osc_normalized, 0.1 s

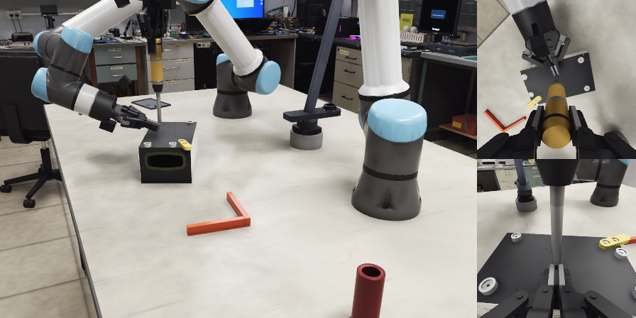R 479 -17 122, -86 31 -40, 34 94 0, 2. L 456 -8 328, 0 0 -100, -64 -77 0, 30. Camera 755 1112 471, -40 -84 -36, -91 42 1

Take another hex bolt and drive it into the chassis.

[0.000, 0.000, 0.000, 0.000, 0.000, 0.000, 0.63, 0.000, 0.000, 0.000, 0.000, 0.000, 0.000, 0.99]
